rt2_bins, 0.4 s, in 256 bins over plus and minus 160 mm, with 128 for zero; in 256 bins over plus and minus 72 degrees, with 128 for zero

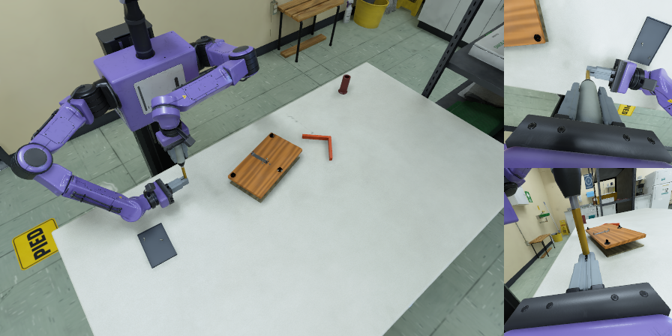R 399 -108 103, 0 100 -4, 100 0 0, 3. L 398 -101 247, 2 0 -100, -2 -100 0, 32. Base. Camera 1097 -345 1088, -47 38 -79, 63 78 0

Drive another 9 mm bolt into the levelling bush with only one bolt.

0 128 128 128 128 128 128 207 128 128 128 128 128 128 255 128 128 128
